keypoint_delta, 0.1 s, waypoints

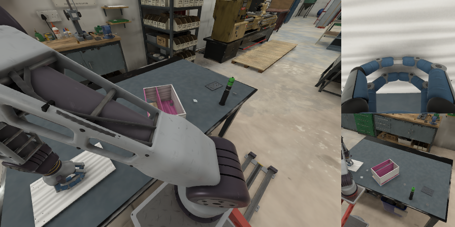R -440 606 159, 0 100 0, 71 0 70, 13, tips 18 -14 130, 18 15 130, -18 6 130, -18 -6 130. Base. Camera 617, 0 72 70, 100 0 0

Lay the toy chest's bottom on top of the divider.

R500495500509501509491501491t500508495i500489494m500491494r500509494 B500500500
